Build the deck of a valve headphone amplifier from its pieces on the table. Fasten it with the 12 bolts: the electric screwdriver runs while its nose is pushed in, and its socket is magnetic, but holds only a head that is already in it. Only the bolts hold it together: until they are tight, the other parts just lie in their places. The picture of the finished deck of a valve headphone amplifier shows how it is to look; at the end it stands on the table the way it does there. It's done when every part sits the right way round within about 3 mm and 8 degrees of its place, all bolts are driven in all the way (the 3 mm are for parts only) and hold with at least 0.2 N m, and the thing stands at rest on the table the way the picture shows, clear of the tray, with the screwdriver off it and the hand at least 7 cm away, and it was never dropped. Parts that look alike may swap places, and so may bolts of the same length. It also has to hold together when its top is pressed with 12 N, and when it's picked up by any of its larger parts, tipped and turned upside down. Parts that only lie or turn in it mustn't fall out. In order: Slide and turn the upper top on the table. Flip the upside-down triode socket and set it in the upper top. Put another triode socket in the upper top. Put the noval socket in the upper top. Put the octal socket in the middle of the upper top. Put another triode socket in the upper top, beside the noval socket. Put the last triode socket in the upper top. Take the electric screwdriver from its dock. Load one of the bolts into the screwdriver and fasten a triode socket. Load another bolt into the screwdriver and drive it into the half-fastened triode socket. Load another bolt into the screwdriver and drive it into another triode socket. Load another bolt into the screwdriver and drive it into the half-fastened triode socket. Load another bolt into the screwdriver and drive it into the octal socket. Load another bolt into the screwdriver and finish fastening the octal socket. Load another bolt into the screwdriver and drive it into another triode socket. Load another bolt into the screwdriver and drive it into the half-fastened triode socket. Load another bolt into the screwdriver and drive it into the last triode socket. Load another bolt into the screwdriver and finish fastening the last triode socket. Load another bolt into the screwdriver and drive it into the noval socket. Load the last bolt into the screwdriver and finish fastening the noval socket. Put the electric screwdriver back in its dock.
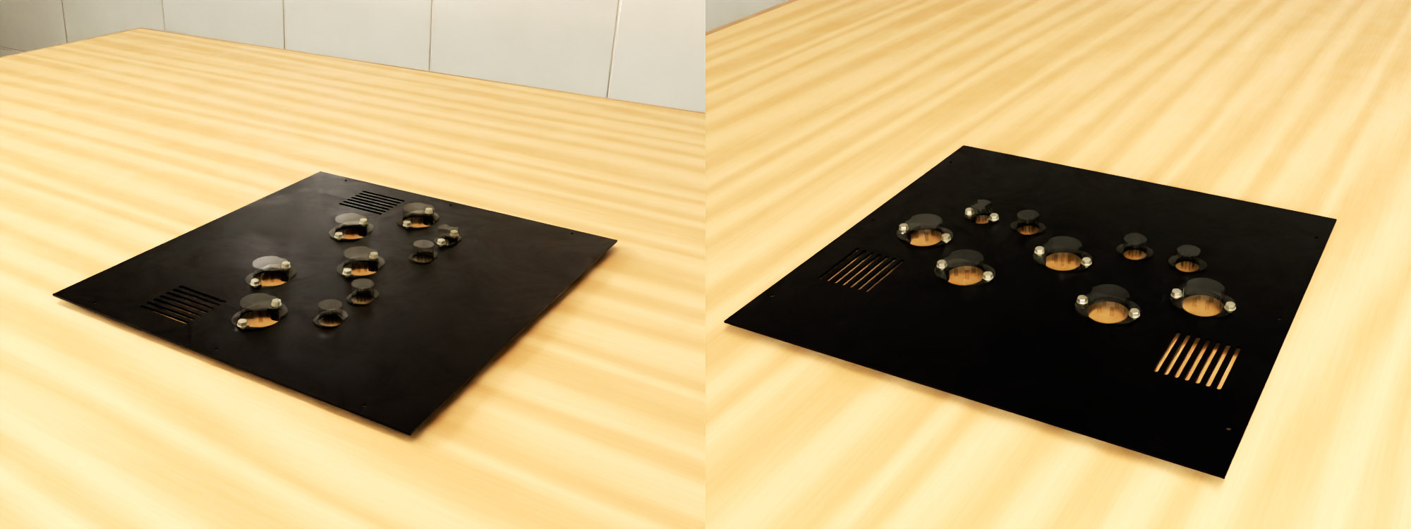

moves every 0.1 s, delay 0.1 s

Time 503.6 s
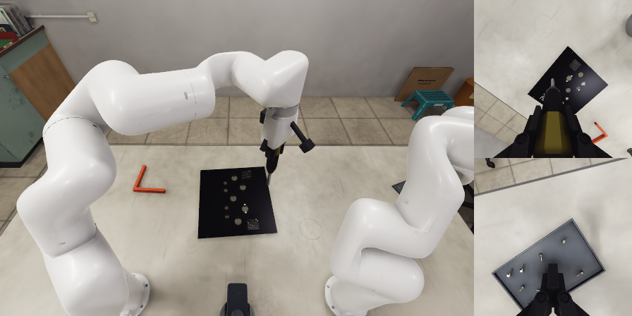C549 R679699370520598495477500403000e600578323 L526630365500600500429500430033e439570304

hold
R501496500
R500491501500500501514
R496485502501500502507
R490482503501500504509
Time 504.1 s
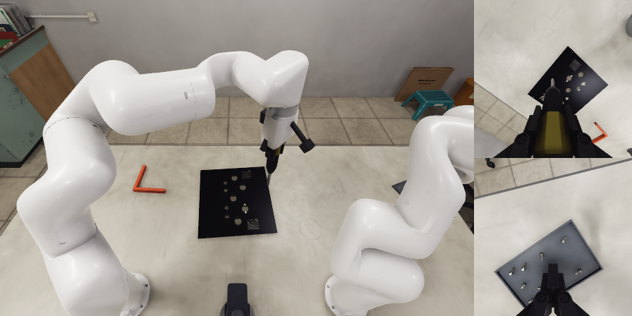C549 R679696370519598495477500403000e600577322 L526630365500600500429500430033e439570304

R487482502501500504500
R489483503501500504500
R493489501
R497495500
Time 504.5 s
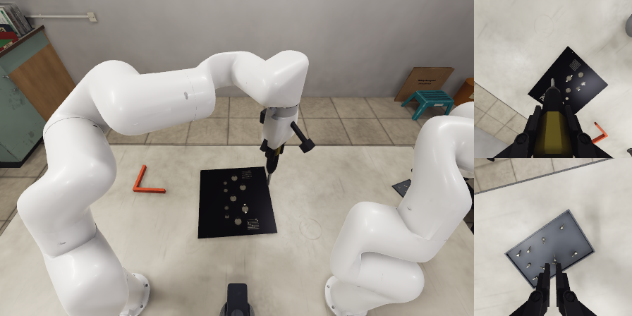C549 R674689371514599497477500403008e598573317 L526630365500600500429500430033e439570304

R499499500
hold
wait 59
R500501500
R504506499500499500500
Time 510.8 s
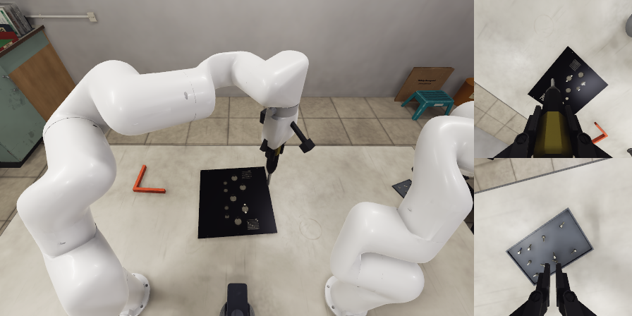C549 R674689371514599497477500403008e597573316 L526630365500600500429500430033e439570304

R509512497500498500500
R512516495500498500500
R513516496500498500500
R508515497
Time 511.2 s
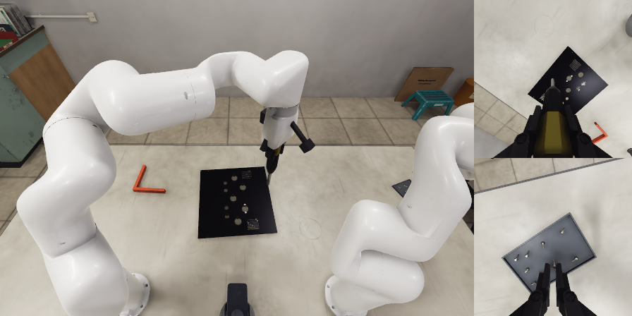C549 R677693370514599497479500402008e600575319 L526630365500600500429500430033e439570304

R504513499500499500500
R500509501
R501507500
R501503500
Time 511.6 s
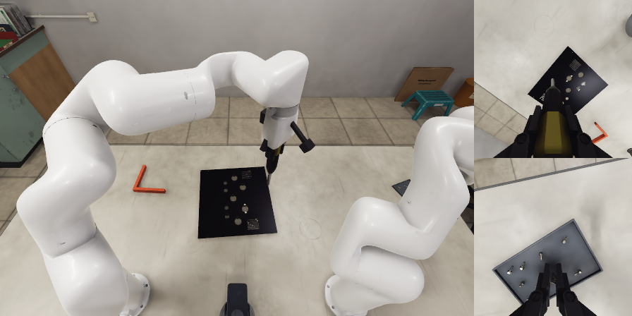C549 R679698369514599497481499402008e602577322 L526630365500600500429500430033e439570304

hold
hold
R500500500
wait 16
R500501500
R500502500
